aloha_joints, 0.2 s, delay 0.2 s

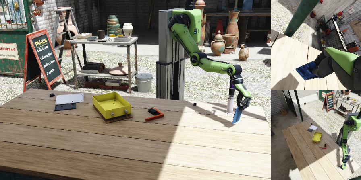R joints 47 15 47 -62 -15, 694 -354 890, -10 -31 -95, 99 1 -11, 0, tips 16 42 123, 24 54 125, 6 52 125, -10 43 56. Torso joints 757. Base. Camera 1344 -1780 1590, -68 63 -37, 69 72 -3
[0.820, 0.254, 0.818, -1.074, -0.260, 0.00, 0.016, 0.042, 0.123, 0.024, 0.054, 0.125, 0.006, 0.052, 0.125, -0.010, 0.043, 0.056, 0.757, 0.000, 0.000, 0.000]

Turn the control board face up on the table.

[0.787, 0.263, 0.907, -1.130, -0.243, 0.00, 0.015, 0.051, 0.120, 0.022, 0.049, 0.122, 0.006, 0.047, 0.122, -0.010, 0.042, 0.056, 0.757, 0.000, 0.000, 0.000]
